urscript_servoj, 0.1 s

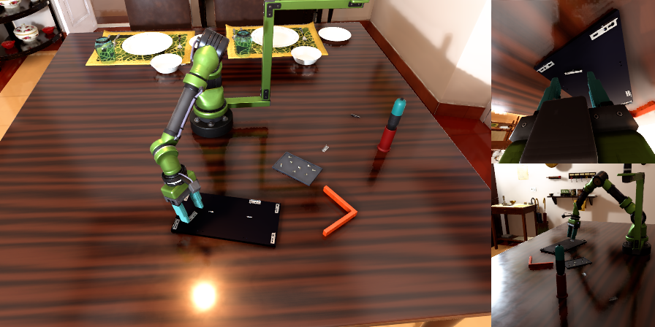R joints -11 41 -36 99 35 61 60, 464 -65 43, 17 22 -96, -79 61 0, 54. Camera 1111 41 865, -71 6 -70, 9 100 0
servoj([-0.1996, 0.7193, -0.6238, 1.7289, 0.6143, 1.0606, 1.0531])
rq_move(110)

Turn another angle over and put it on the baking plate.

servoj([-0.3501, 0.8004, -0.7390, 1.6281, 0.3957, 1.1322, 1.2825])
